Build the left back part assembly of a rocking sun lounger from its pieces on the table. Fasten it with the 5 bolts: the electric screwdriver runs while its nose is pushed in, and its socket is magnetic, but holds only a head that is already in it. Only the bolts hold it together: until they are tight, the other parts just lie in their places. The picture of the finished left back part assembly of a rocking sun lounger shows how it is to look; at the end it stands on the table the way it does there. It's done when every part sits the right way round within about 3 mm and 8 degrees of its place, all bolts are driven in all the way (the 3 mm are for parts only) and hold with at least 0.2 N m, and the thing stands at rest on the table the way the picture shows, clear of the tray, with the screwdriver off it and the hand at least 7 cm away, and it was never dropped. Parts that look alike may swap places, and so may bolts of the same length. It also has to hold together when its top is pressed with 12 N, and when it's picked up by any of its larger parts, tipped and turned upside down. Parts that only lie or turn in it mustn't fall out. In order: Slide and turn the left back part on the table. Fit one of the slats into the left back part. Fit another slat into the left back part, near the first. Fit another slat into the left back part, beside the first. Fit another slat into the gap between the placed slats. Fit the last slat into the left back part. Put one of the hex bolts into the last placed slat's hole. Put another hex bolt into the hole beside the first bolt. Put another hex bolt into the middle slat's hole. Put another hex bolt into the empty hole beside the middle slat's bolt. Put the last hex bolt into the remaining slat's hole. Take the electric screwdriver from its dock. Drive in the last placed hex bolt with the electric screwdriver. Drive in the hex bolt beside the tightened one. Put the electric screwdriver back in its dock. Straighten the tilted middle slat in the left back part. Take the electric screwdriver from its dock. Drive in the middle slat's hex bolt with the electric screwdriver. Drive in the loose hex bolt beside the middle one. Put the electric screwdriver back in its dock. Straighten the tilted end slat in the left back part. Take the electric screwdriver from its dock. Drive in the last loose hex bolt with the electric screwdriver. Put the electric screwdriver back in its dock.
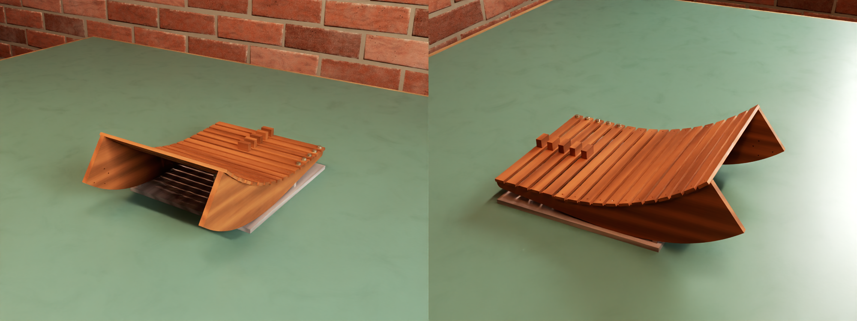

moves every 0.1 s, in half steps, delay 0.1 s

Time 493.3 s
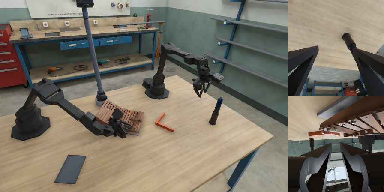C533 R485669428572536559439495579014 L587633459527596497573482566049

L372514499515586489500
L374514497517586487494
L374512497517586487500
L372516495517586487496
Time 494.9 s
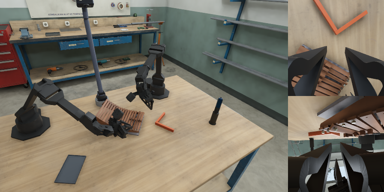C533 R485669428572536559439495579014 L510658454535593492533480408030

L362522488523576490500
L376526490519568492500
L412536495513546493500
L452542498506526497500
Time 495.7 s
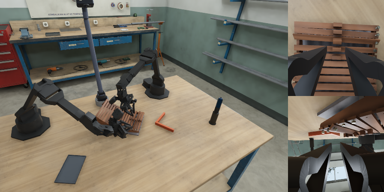C533 R485669428572536559439495579014 L486670453538592490485496401030

hold
hold
hold
hold
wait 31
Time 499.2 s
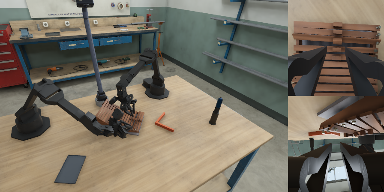C533 R485669428572536559439495579014 L486670453538592491485496401030

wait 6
L500492496
L504498494
L511506493498500500503
L517516489
L523522488500500500496
L523522488
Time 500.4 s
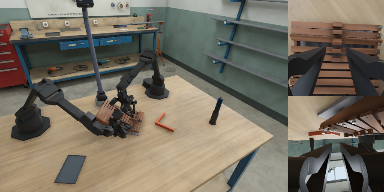C533 R485669428572536559439495579014 L488673452538592490484496401031

L519520490
L515516491
L513514493498500500500
L510508495
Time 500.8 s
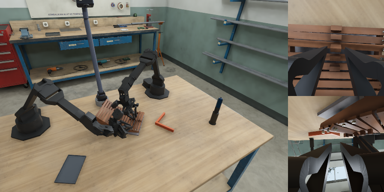C533 R485669428572536559439495579014 L490677451538592491484497401029

L508502495
hold
hold
hold
hold
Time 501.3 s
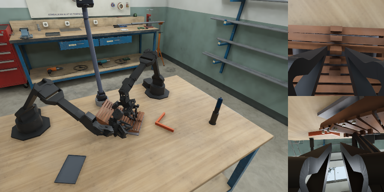C533 R485669428572536559439495579014 L490678451538592491484497401029

hold
L504492496496498502471
hold
hold
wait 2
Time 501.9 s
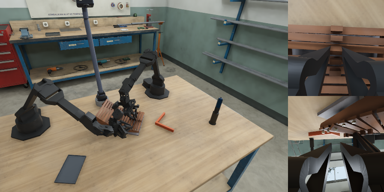C533 R485669428572536559439495579014 L490678451538592491484497401017

hold
hold
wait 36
L502482494498498504500
L499470492495498508500
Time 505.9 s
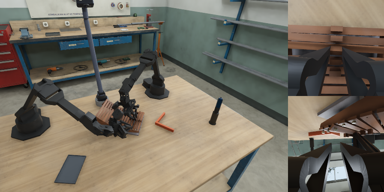C533 R485669428572536559439495579014 L490678451538592491484497401017

L499462492497500514500
L497462494496500520500
L499462492498500524500
L499466494500500528500
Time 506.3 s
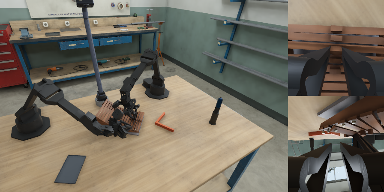C533 R485669428572536559439495579014 L490677451532594492484497401017

L500470496501498530500
L500470496501498532500
L500470496501498532500
L500470496501498532500
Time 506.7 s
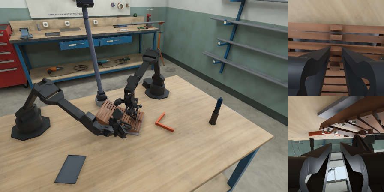C533 R485669428572536559439495579014 L490677451520598495484498401017

L500470496499498532500
L500472496499498532500
L498472496499498532500
L498472496501498530500
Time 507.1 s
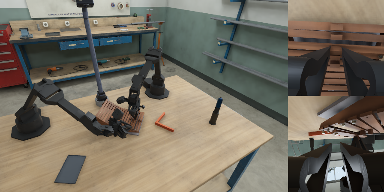C533 R485669428572536559439495579014 L490676452502600499485499401017

L498472496501498530500
L498472496501498530500
L500478496502496528500
L502490496502496520500
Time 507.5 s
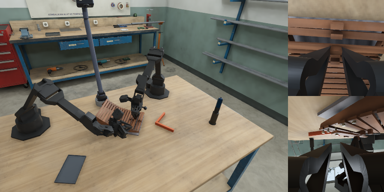C533 R485669428572536559439495579014 L490676452488599503486501401017

L502494496
L500494496499498508500
hold
hold
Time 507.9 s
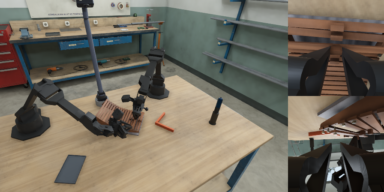C533 R485669428572536559439495579014 L490677452483598504487502401017

hold
hold
hold
hold
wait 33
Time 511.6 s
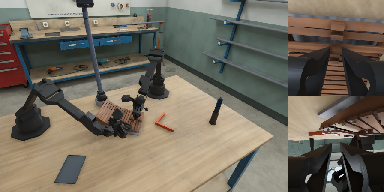C533 R485669428572536559439495579014 L490677452482598504487502401017

hold
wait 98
L501490494
L501492494498500504500
L501494494
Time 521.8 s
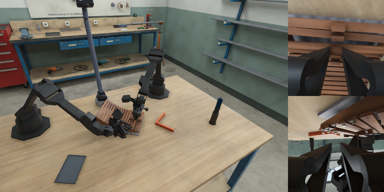C533 R485669428572536559439495579014 L490677452482598505487502401017

L500494496499498506500
L502496496
L502496498502498504500
L502498498
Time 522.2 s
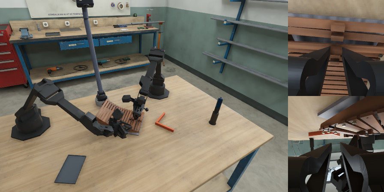C533 R485669428572536559439495579014 L490677452481598505488503401017

L502498498
L500498496
hold
hold
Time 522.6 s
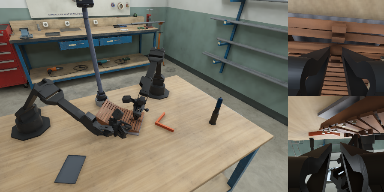C533 R485669428572536559439495579014 L490678453480598506488504401017

hold
hold
hold
hold
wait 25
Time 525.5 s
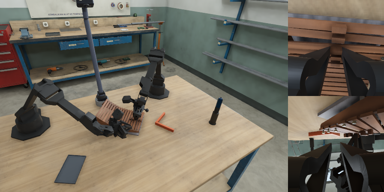C533 R485669428572536559439495579014 L490679453480598506488504401017

hold
hold
hold
hold
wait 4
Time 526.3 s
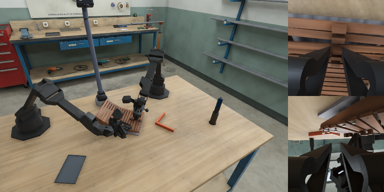C533 R485669428572536559439495579014 L490679453480598506488504401017

hold
hold
hold
hold
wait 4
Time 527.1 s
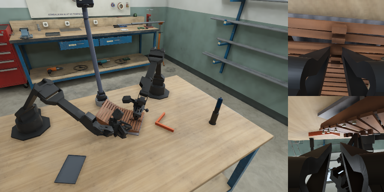C533 R485669428572536559439495579014 L490679453480598506488504401017

hold
hold
hold
hold
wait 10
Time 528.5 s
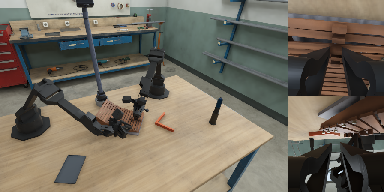C533 R485669428572536559439495579014 L490679453480598506488504401017

hold
hold
hold
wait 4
L501490494
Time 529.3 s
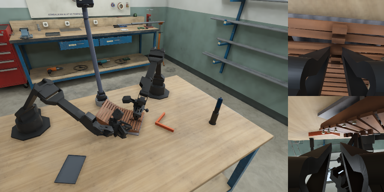C533 R485669428572536559439495579014 L490679453480598506488504401017

hold
hold
hold
hold
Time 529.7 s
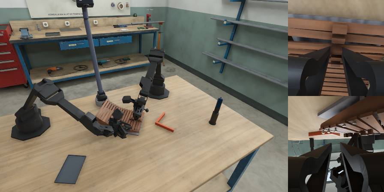C533 R485669428572536559439495579014 L490679453480598506488504401017

hold
hold
hold
hold
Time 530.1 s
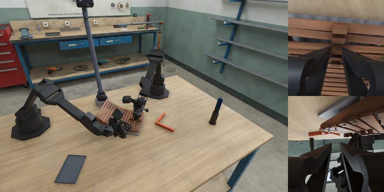C533 R485669428572536559439495579014 L490679453480598507488504401017

hold
hold
hold
L501490494496500504500
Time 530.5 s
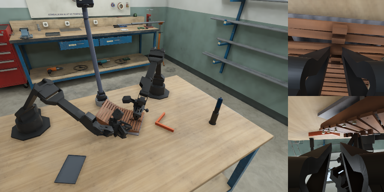C533 R485669428572536559439495579014 L490679453480598507488504401017

hold
hold
hold
hold
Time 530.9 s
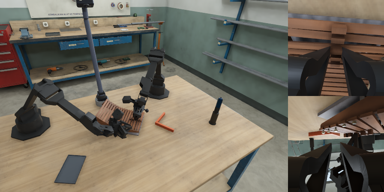C533 R485669428572536559439495579014 L490679453480598506488504401017

hold
hold
hold
hold
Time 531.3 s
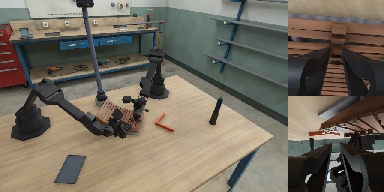C533 R485669428572536559439495579014 L490679453480598506488504401017

hold
hold
hold
hold
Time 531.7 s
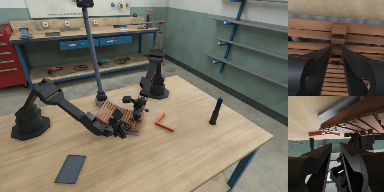C533 R485669428572536559439495579014 L490679453480598506488504401017

hold
hold
hold
hold
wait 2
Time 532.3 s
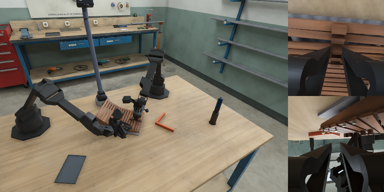C533 R485669428572536559439495579014 L490679453480598506488504401017

hold
hold
hold
hold
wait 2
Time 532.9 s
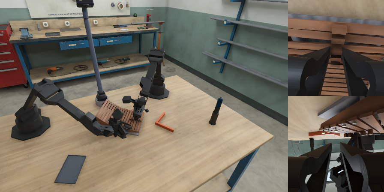C533 R485669428572536559439495579014 L490679453480598506488504401017

hold
hold
hold
hold
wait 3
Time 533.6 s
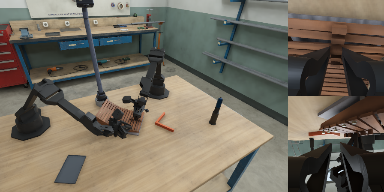C533 R485669428572536559439495579014 L490679453480598506488504401017

hold
hold
hold
hold
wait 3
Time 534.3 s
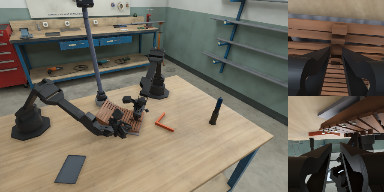C533 R485669428572536559439495579014 L490679453480598506488504401017

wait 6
L498482496496500502500
L494476498494502501500
L492472497492502503500
hold
L492472495490504503500
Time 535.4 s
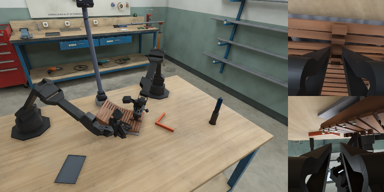C533 R485669428572536559439495579014 L490679453480598506488503401017

L492472495
hold
hold
L494476496
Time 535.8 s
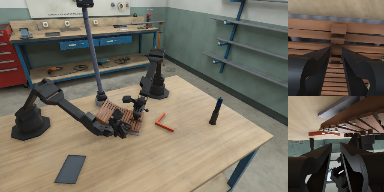C533 R485669428572536559439495579014 L490679453479598505487502401017

L495482494494502501500
L493484493
L491486489
hold
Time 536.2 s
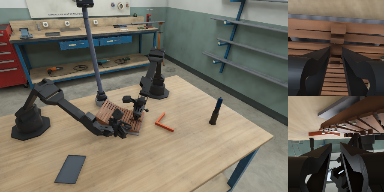C533 R485669428572536559439495579014 L490679452480598504487502401017

L489488489
L491490489
L493492491
L493492493496502502500
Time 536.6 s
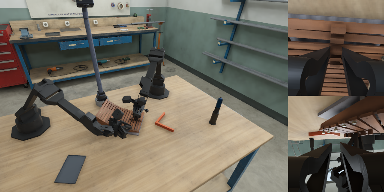C533 R485669428572536559439495579014 L490679452480598504487502401017

hold
hold
hold
hold
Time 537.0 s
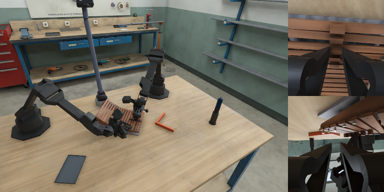C533 R485669428572536559439495579014 L490679452480598504486502401017

hold
hold
hold
hold
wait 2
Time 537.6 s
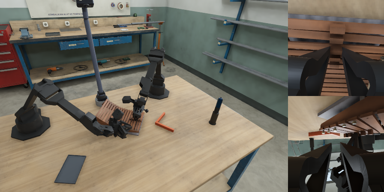C533 R485669428572536559439495579014 L490679452480598504486502401017

hold
hold
hold
hold
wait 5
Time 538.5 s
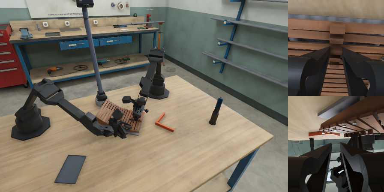C533 R485669428572536559439495579014 L490679452480598504486502401017

hold
hold
hold
hold
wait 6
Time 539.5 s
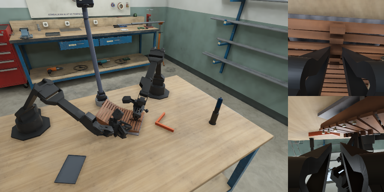C533 R485669428572536559439495579014 L490679452480598504486502401017

hold
hold
hold
hold
hold
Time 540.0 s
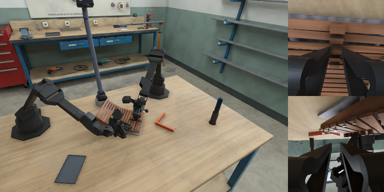C533 R485669428572536559439495579014 L490679452480598504486502401017

hold
hold
hold
hold
hold
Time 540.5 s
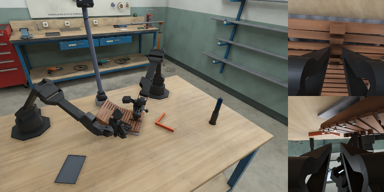C533 R485669428572536559439495579014 L490679452480598504486502401017

hold
hold
hold
hold
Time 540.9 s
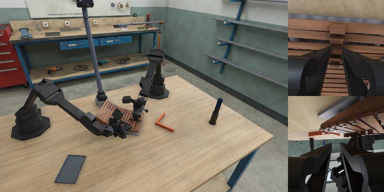C533 R485669428572536559439495579014 L490679452480598504486502401017

hold
hold
hold
hold
